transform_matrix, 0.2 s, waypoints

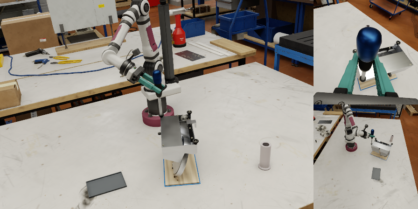R 298 -82 311, 56 63 -54, 75 -67 -1, 30. Camera 1382 -471 818, -85 29 -45, 37 92 -10
matrix: 0.360 0.747 0.559 0.298 0.398 -0.665 0.632 -0.082 0.844 -0.005 -0.536 0.311; gripper: 0.030

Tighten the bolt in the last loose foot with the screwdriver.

matrix: 0.361 0.746 0.559 0.298 0.399 -0.666 0.631 -0.082 0.843 -0.004 -0.538 0.309; gripper: 0.000
